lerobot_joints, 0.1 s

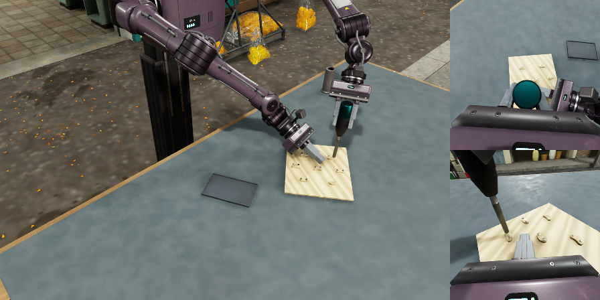R joints 82 -1 -132 71 -16 -52 -37, 643 63 22, 87 14 -47, 15 -99 0, 0. L joints 99 31 -115 71 -38 25 -102, 670 100 158, 26 -51 -82, -89 -45 0, 35. Torso joints 689. Base. Camera 1070 -746 772, -57 52 -64, 68 73 -1
{"right_j1.pos": 81.5, "right_j2.pos": -1.3, "right_j3.pos": -131.6, "right_j4.pos": 70.9, "right_j5.pos": -15.8, "right_j6.pos": -51.8, "right_j7.pos": -36.7, "right_grip.pos": 0, "left_j1.pos": 99.0, "left_j2.pos": 31.3, "left_j3.pos": -114.6, "left_j4.pos": 70.5, "left_j5.pos": -38.3, "left_j6.pos": 24.5, "left_j7.pos": -101.6, "left_grip.pos": 32, "t1.pos": 689.2, "forward.pos": 0.0, "left.pos": 0.0, "turn_left.pos": 0.0}

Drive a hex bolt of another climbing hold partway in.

{"right_j1.pos": 80.9, "right_j2.pos": -1.4, "right_j3.pos": -131.6, "right_j4.pos": 70.2, "right_j5.pos": -16.3, "right_j6.pos": -50.6, "right_j7.pos": -36.8, "right_grip.pos": 0, "left_j1.pos": 99.1, "left_j2.pos": 31.4, "left_j3.pos": -114.6, "left_j4.pos": 70.5, "left_j5.pos": -38.4, "left_j6.pos": 24.7, "left_j7.pos": -101.7, "left_grip.pos": 0, "t1.pos": 688.7, "forward.pos": 0.0, "left.pos": 0.0, "turn_left.pos": 0.0}
